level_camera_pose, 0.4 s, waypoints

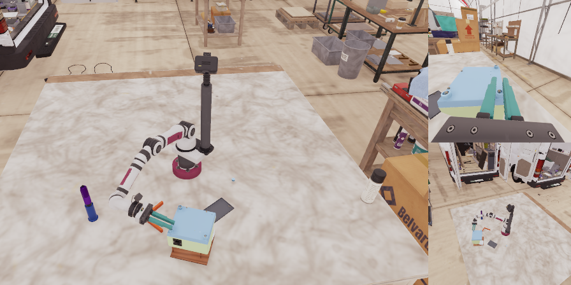R -140 1059 785, 93 20 -30, -32 4 -95, 13. Camera 1292, 2 63 78, 100 -3 0
R465765446593520470468504405013

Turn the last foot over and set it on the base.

R476762449581549467451526417013
